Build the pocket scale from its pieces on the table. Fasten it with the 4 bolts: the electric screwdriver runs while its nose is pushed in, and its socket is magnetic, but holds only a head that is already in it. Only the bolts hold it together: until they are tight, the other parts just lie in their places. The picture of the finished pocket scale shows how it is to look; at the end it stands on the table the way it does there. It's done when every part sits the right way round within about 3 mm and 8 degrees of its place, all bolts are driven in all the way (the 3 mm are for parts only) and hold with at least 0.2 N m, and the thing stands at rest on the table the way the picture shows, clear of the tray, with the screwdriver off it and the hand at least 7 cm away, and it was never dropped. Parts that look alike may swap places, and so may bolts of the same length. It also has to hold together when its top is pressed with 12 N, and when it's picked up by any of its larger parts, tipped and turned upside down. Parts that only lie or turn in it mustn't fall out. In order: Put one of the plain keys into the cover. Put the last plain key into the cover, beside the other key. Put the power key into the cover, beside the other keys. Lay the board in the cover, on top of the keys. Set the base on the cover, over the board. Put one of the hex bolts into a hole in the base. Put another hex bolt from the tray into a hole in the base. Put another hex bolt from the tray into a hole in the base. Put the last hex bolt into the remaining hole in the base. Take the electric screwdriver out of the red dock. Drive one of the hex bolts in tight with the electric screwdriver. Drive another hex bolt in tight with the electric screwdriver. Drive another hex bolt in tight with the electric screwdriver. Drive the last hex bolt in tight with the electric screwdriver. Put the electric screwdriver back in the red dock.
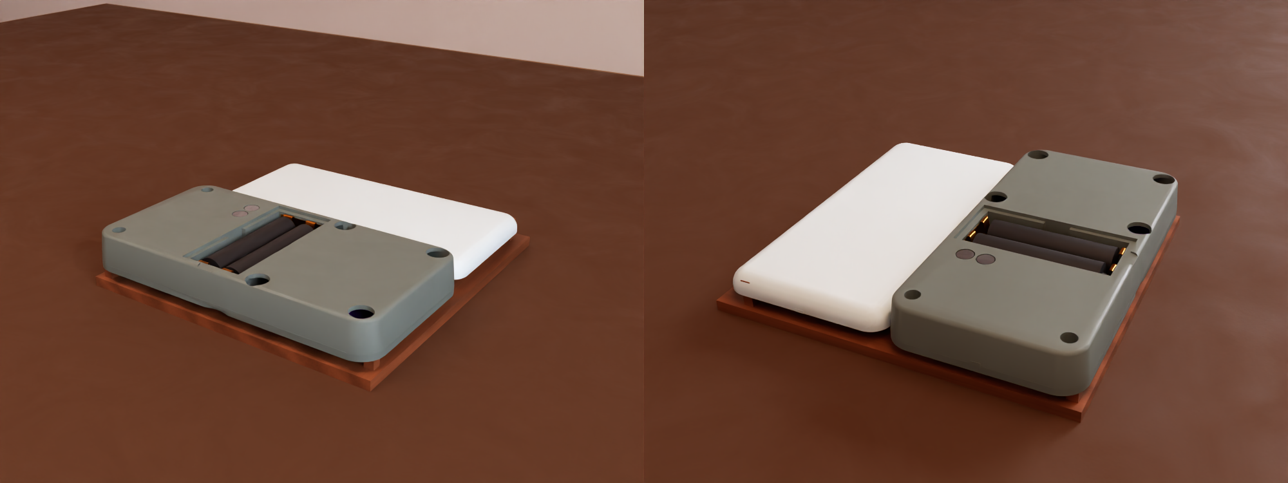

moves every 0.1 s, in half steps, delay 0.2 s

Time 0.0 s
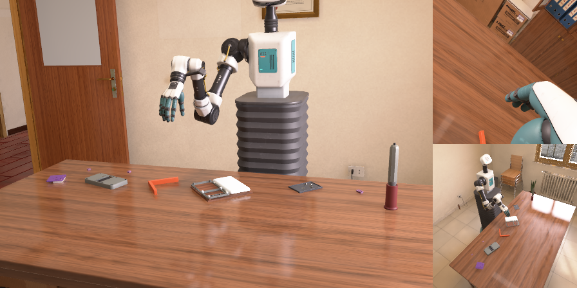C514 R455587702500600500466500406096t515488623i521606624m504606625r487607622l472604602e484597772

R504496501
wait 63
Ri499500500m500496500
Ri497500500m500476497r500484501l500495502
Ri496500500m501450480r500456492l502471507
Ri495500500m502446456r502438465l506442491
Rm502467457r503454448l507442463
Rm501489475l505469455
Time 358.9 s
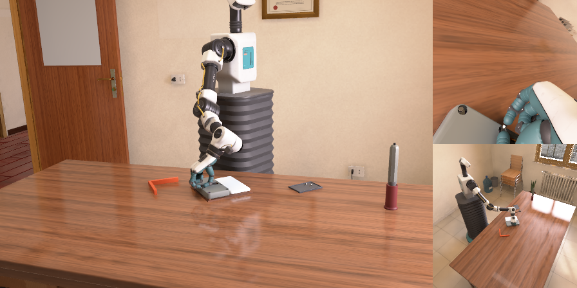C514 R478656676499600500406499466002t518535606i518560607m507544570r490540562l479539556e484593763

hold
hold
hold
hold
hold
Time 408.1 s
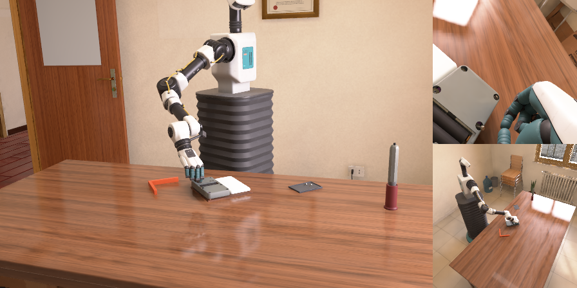C514 R472649672500600499550499413000t518539607i519552608m506543574r490540566l479539559e443568765

R499508506500508500500t501506496i501492495r500500497l501500497
R499510506498504502500m500500497
R501512504m500500497r500500497l501501497
R502510502i501494497m500500497r500500497
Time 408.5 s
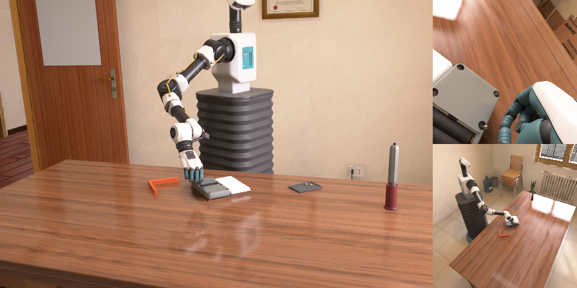C514 R472651673500600500542499409000t518540606i519551608m507544572r490540564l479539558e444571767

R502506502m500500497r500500497l500500498
Rm500500497r500500497l500500498
Rm500500497l500500498
Rm500500497r500501498l500501498
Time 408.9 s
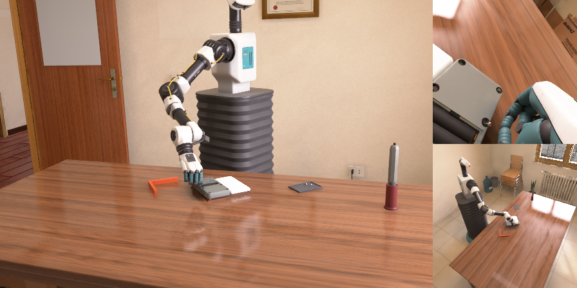C514 R472654673500600499541499409000t518540606i519550608m507544568r491540560l479540555e445574768

Rm500500497r499501498
Rm500501498l500501499
Rm500501498r499501499
Rl500501499
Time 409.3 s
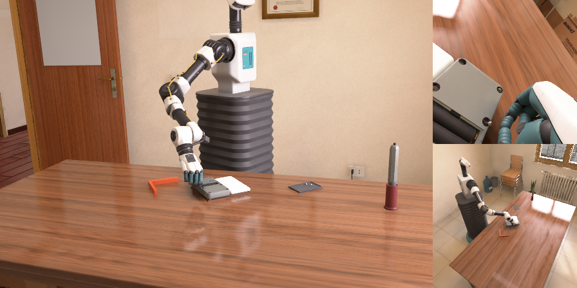C514 R472654673500600499541499409000t518540606i519550608m507544564r490541558l479541552e445574768

Rr500501499
Rr500501499l500501499
R504500503r500502499
R506508501
R506514501
R508514503
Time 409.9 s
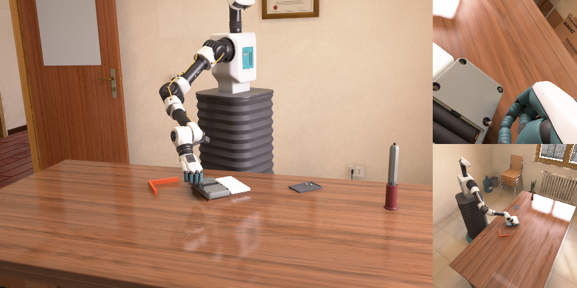C514 R472655673500600499541499409000t518540606i519550608m507545563r490542556l478542551e446574768

R507512505
R505504505
R503498505
R503496505
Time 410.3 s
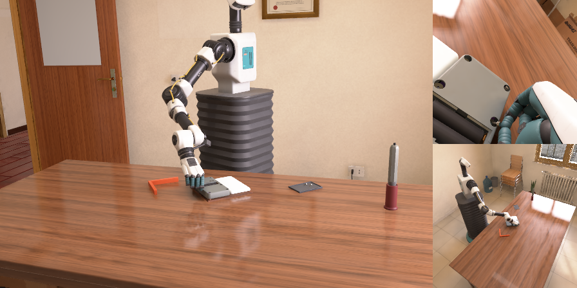C514 R473658673500600499541499409000t518540606i519550608m507545562r490543556l478542551e449578768

R505496505
R505494505
R503492505
R504490503
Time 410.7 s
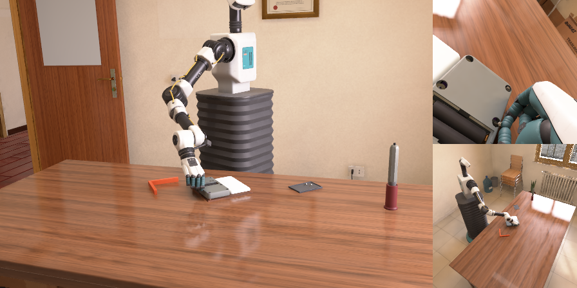C514 R474658674500600499541499409000t518540606i519550608m507545562r490543556l478542551e449578769

R506490501
R506490503
R506492503
R504492503
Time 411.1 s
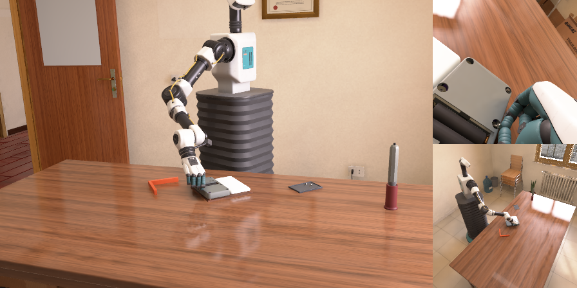C514 R475657674500600499541499409000t518540606i519550608m507545562r490543556l478542551e448578769

R504492503
R505492505
hold
R505494505
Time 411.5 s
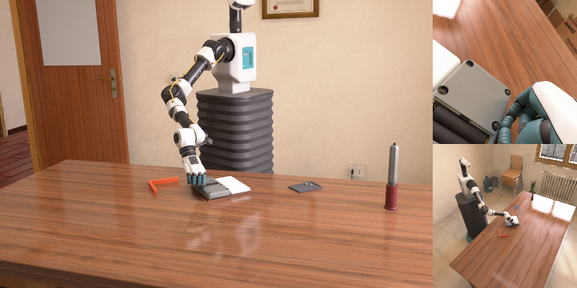C514 R475657674500600499541499409000t518540606i519550608m507545562r490543556l478542551e448577769

R507494505
R507494505
R505494505
R505496505
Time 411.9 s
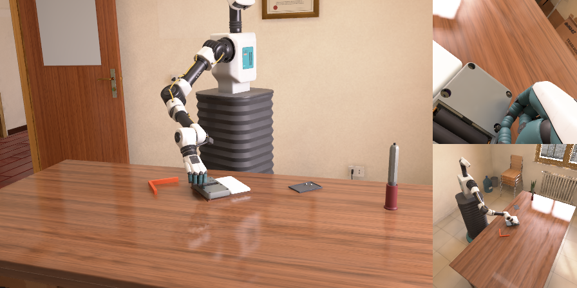C514 R476656674500600499541499409000t518540606i519550608m507545562r490543556l478542551e447577769

hold
hold
hold
hold
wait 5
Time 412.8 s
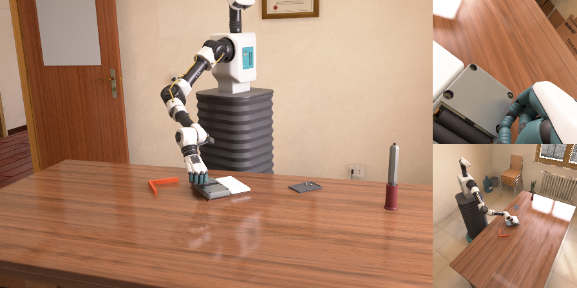C514 R477656675500600499541499409000t518540606i519550608m507545562r490543556l478542551e447577769

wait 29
R502492502
R498478502t501503498i501498498m500500502r500499502l500499502
R494464499t500497499i499505499m500499507r500499504l501497504
R488460498t500494500i499510500m500497509r500496507l501498505
R486460498t500494501m499499508r500498507l501498506
R486464496r500499505l500499505
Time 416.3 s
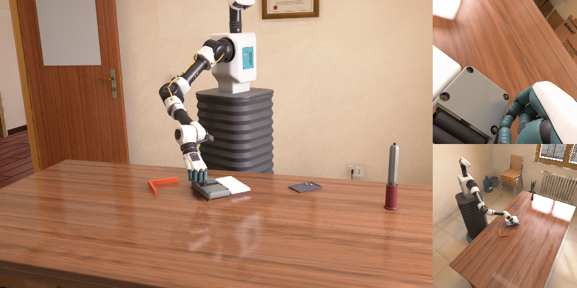C514 R476653674499600499541499409000t518540606i520552607m507544565r490542558l478541553e445574769

R488468496t500498500r500501503
R494478499m500501502r500500502
hold
hold
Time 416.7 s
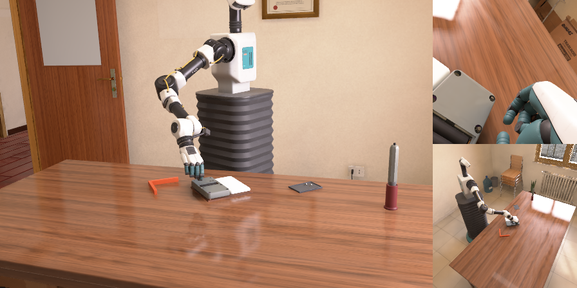C514 R473646673500600499541499409003t518534607i519560608m506543573r490540565l479539559e440565766

hold
hold
R501496504
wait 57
B501501502
B505506513
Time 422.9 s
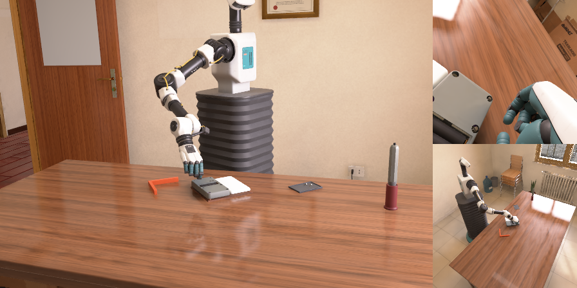C514 R472645673500600499541499409004t518534606i519561608m506544574r490540566l479539559e440563766

B512515530
B519523545
B523528553
B521526549
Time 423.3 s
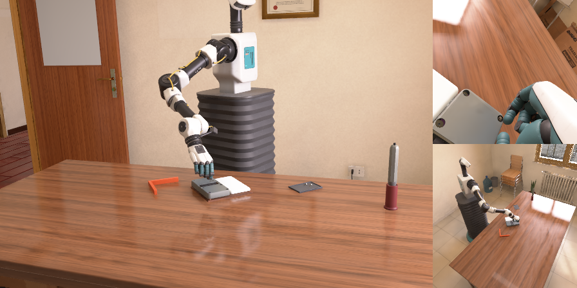C514 R487645671501600499547498412004t518534606i519561608m506544574r490540566l479539559e447563763

B516519538
B508509519
hold
hold
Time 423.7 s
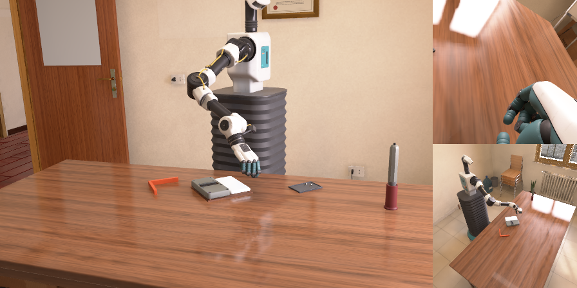C514 R527645669499600498558499419004t518534606i519561608m506544574r490540566l479539559e474563754

hold
R510494503500500500500
hold
hold
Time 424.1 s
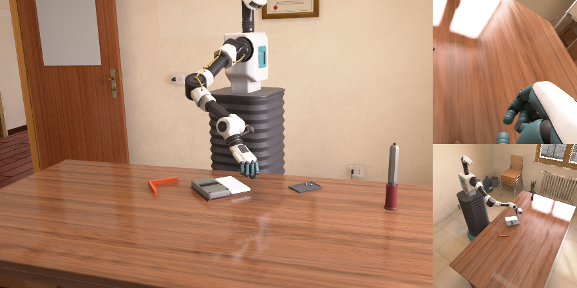C514 R524645669500600499558499418004t518534606i519561608m506544574r490540566l479539559e475564754

hold
hold
hold
hold
